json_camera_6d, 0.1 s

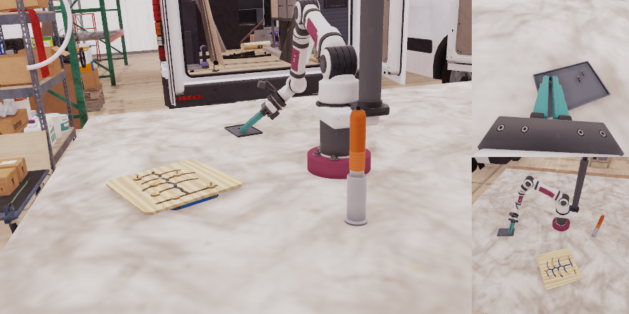R 29 -103 1676, -75 62 22, 2 -30 95, 6. Camera 443, -6 -95 -31
{"arm": {"position": [0.029, -0.103, 1.676], "rotation": [-0.660, -0.721, -0.211, 0.025, -0.302, 0.953], "gripper": 0.006}}

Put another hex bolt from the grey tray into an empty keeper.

{"arm": {"position": [0.023, -0.111, 1.661], "rotation": [-0.684, -0.695, -0.223, -0.001, -0.304, 0.953], "gripper": 0.005}}
